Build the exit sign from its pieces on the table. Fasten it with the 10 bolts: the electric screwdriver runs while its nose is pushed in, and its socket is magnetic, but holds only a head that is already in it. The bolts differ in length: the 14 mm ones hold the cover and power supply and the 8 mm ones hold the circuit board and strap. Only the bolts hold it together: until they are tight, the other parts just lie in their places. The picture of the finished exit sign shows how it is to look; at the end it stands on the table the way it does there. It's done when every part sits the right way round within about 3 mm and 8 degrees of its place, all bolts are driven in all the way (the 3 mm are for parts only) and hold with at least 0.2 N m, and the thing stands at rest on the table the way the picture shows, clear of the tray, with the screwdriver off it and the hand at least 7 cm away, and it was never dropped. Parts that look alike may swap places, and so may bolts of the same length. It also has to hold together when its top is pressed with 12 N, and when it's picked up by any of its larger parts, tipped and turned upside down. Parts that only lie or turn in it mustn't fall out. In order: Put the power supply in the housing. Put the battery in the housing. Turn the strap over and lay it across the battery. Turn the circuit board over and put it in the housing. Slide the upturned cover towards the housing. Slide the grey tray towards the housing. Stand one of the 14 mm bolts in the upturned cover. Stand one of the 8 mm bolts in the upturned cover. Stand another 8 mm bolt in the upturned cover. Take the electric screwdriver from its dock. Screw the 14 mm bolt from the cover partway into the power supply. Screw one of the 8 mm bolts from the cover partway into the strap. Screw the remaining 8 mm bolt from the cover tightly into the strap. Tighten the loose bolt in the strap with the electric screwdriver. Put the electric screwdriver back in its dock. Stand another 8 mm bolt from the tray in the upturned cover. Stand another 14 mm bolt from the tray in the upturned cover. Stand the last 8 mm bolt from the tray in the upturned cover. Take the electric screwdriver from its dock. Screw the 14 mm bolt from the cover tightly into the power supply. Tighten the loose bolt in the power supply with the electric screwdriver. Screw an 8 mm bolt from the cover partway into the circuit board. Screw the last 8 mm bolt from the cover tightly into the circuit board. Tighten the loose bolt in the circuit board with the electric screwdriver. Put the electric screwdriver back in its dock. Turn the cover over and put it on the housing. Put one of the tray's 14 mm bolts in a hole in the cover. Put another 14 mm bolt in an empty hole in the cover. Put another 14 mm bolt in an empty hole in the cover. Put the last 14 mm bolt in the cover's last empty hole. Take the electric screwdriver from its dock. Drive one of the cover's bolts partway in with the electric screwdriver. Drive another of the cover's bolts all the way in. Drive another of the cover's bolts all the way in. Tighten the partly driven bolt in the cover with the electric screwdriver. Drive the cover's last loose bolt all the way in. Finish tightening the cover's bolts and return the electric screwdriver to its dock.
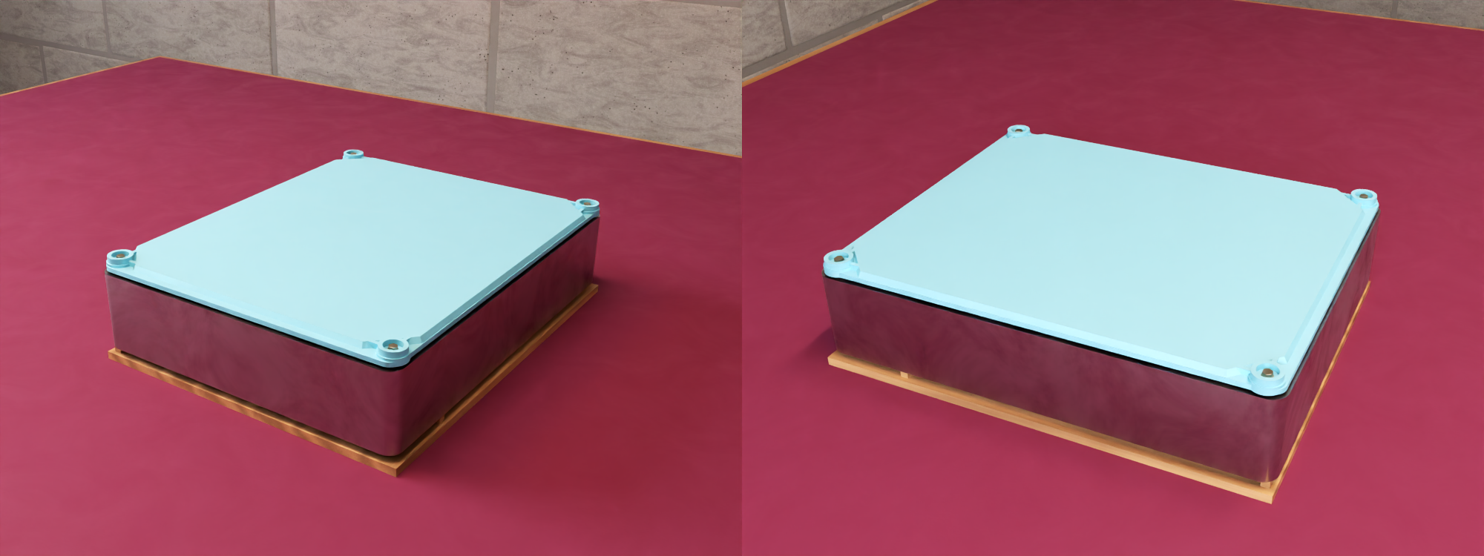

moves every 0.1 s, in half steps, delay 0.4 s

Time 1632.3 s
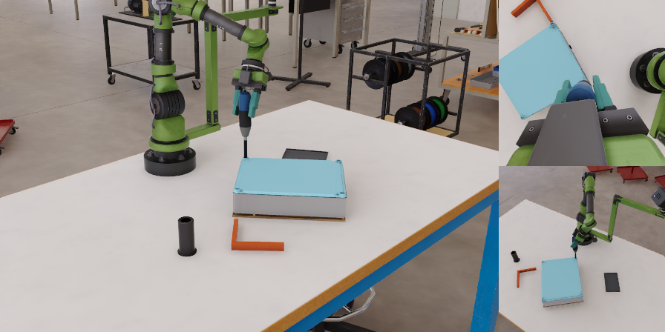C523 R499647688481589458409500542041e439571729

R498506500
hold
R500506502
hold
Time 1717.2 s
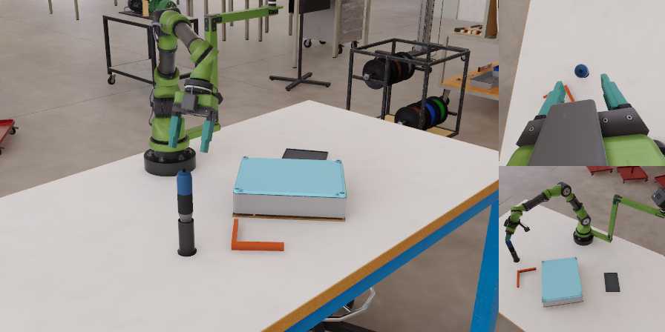C523 R468636591484589457406499533070e447579687

hold
hold
hold
hold
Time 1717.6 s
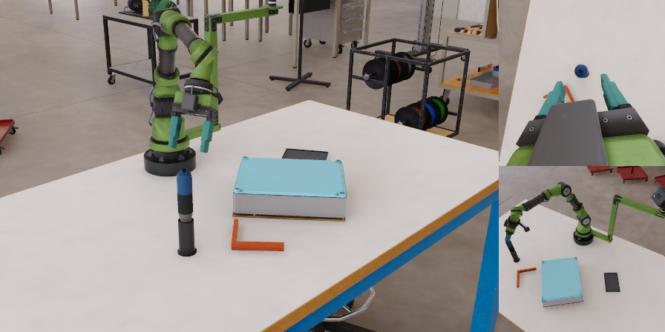C523 R468636591484589457406499533070e447579687

hold
hold
hold
hold
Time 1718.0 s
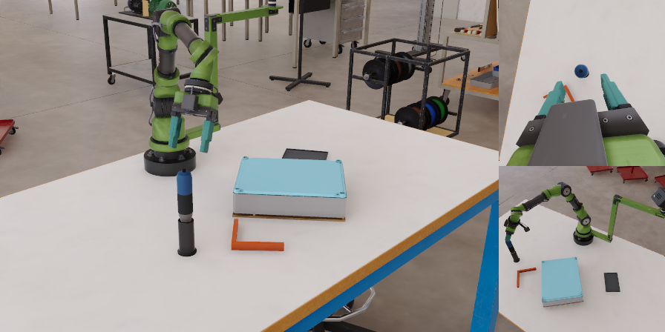C523 R468636591484589457406499533070e447579687

done
